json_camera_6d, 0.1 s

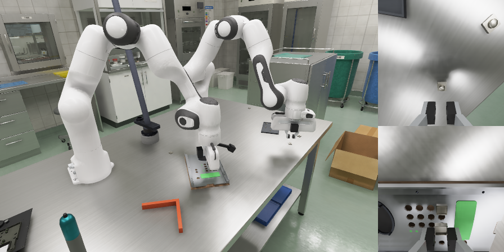R 88 161 957, 5 91 41, 12 41 -91, 15. L 517 51 1142, 5 91 41, 97 5 -24, 14. Camera 585, -5 -91 -41
{"right": {"position": [0.088, 0.161, 0.957], "rotation": [0.991, -0.097, 0.093, 0.125, 0.406, -0.906], "gripper": 0.015}, "left": {"position": [0.517, 0.051, 1.142], "rotation": [0.238, -0.407, 0.882, 0.970, 0.053, -0.237], "gripper": 0.014}}

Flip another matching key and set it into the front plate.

{"right": {"position": [0.088, 0.164, 0.958], "rotation": [0.990, -0.103, 0.095, 0.129, 0.401, -0.907], "gripper": 0.000}, "left": {"position": [0.518, 0.057, 1.145], "rotation": [0.225, -0.407, 0.885, 0.973, 0.047, -0.226], "gripper": 0.014}}
